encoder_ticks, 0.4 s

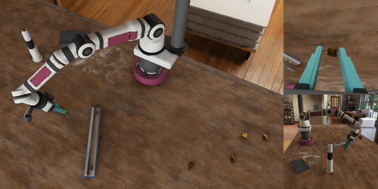R joints 29 73 45 -39 105 131, 390 -240 788, -41 11 -90, -21 -98 -2, 34. Camera 763 382 1848, -48 -27 -84, -49 87 -1
2373,2874,2559,1606,3245,3543,34

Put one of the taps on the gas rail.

2425,2892,2515,1665,3384,3153,0
